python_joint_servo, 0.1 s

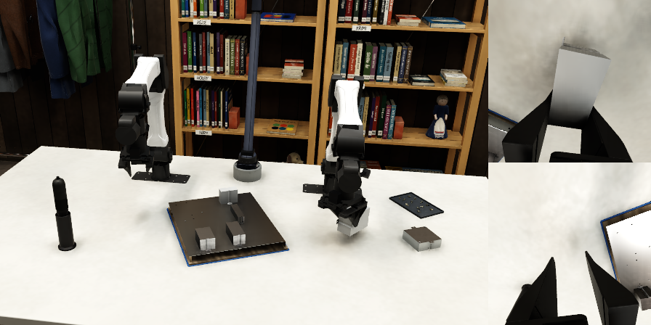R joints 4 5 97 78 91 -10, 311 -290 132, 0 -1 -100, -25 97 -1, 46. L joints -2 17 98 64 89 -40, 373 337 63, 2 -2 -100, 61 79 0, 44. Camera 1689 208 791, -91 -12 -40, -14 99 2
right.servo_j([0.077, 0.083, 1.694, 1.364, 1.582, -0.179])
right.gripper.move(0.046)
left.servo_j([-0.039, 0.293, 1.713, 1.117, 1.553, -0.698])
left.gripper.move(0.044)

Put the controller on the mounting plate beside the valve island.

left.servo_j([0.011, 0.257, 1.728, 1.097, 1.519, -0.774])
left.gripper.move(0.033)
